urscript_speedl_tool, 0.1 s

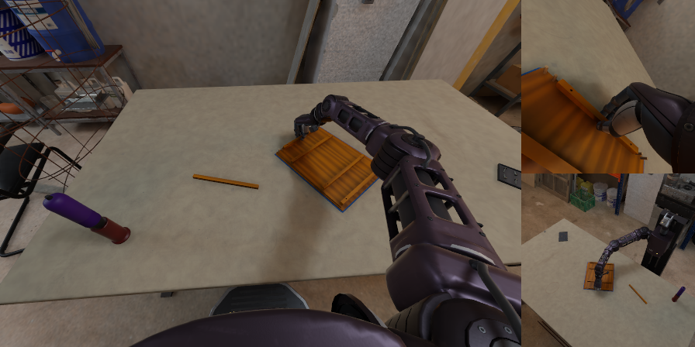R 159 483 560, 3 100 3, -65 0 76, 7, tips 13 26 105, 18 45 106, 3 46 105, -10 45 102, -24 41 92. Base. Head -4 53. Camera 508, 0 79 61, 100 0 0

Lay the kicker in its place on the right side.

speedl(in_tool([0.000, 0.000, 0.000, 0.00, 0.00, 0.00]), a=5)
rq_move(229)
set_thumb([0.000, -0.031, 0.000])
set_index([0.000, 0.031, 0.000])
set_middle([0.000, 0.028, 0.003])
set_ring([0.007, 0.027, 0.002])
set_little([-0.001, 0.020, 0.000])
set_base([0.000, 0.000, 0.00])
set_head([0.00, 0.00])
